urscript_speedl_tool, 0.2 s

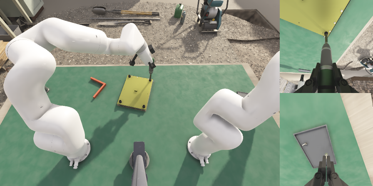R 735 727 437, -5 99 -9, 88 0 -48, 2. L 71 600 609, 45 88 11, -22 -1 98, 30. Camera 795, 0 84 55, 100 0 0

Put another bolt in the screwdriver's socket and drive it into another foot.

speedl(in_tool([0.000, 0.000, 0.000, 0.00, 0.00, 0.00]), a=5) # right
rq_move(255) # right
speedl(in_tool([-0.002, 0.001, -0.005, 0.00, -0.01, -0.03]), a=5) # left
rq_move(254) # left
